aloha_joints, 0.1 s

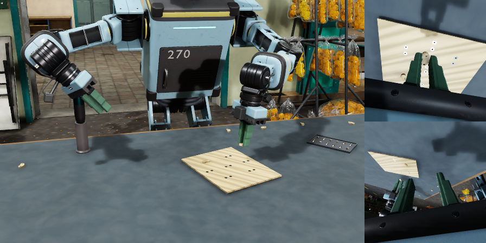R joints 92 65 -62 78 119 -86 67, 523 -383 187, 0 65 -76, -84 -42 -35, 39. L joints 98 10 -77 62 74 -86 -25, 598 40 71, -1 -11 -99, 96 26 -4, 13. Torso joints 412. Base. Camera 1618 -414 513, -92 23 -32, 24 97 0
[1.711, 0.167, -1.340, 1.076, 1.291, -1.497, -0.438, 0.12, 1.611, 1.141, -1.088, 1.370, 2.081, -1.505, 1.169, 0.35, 0.412, 0.000, 0.000, 0.000]

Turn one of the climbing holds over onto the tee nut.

[1.735, 0.101, -1.424, 0.950, 1.277, -1.480, -0.456, 0.09, 1.644, 1.160, -1.147, 1.312, 1.979, -1.529, 1.241, 0.35, 0.410, 0.000, 0.000, 0.000]
